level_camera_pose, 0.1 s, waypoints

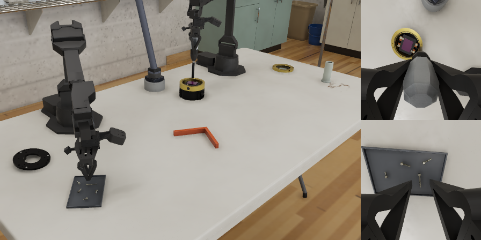R -258 661 945, 0 100 1, -21 -1 98, 30. L 73 492 1703, -1 100 -3, -2 3 100, 33. Camera 703, 1 45 89, 100 -2 0
R436665486500600501479499598030 L518623676499600497498503600033

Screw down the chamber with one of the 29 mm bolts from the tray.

R436665486501600500479500598030 L518621676500600498498502600029
